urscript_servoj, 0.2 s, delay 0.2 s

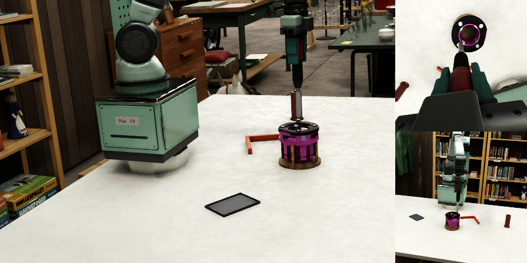R joints -24 22 -4 108 2 49 33, 414 125 298, 0 0 -100, -24 -97 0, 34. Camera 847 -1475 603, -41 86 -29, 91 40 -8
servoj([-0.4164, 0.3895, -0.0718, 1.8934, 0.0354, 0.8624, 0.5745])
rq_move(162)

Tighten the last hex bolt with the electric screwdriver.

servoj([-0.4306, 0.3941, -0.0684, 1.8952, 0.0348, 0.8559, 0.5923])
rq_move(255)
